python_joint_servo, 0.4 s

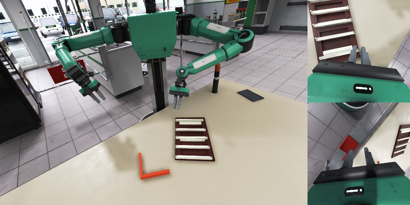R joints 77 77 -93 112 -77 64 -152, 483 -357 190, 0 41 -91, 0 91 41, 33. L joints 77 41 -113 121 25 -56 77, 525 96 111, 54 -27 -80, -48 -88 -3, 13. Torso joints 692. Base. Camera 1260 6 643, -84 -5 -55, 1 99 -11
right.servo_j([1.346, 1.349, -1.618, 1.953, -1.340, 1.112, -2.647])
right.gripper.move(0.033)
left.servo_j([1.347, 0.709, -1.966, 2.118, 0.439, -0.985, 1.338])
left.gripper.move(0.013)
torso.move(0.692)
base.move(0.000, 0.000, 0.000)

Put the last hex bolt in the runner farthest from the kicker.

right.servo_j([1.345, 1.345, -1.618, 1.945, -1.337, 1.112, -2.653])
left.servo_j([1.348, 0.703, -1.966, 2.111, 0.447, -0.985, 1.336])
base.move(0.017, -0.036, 0.081)
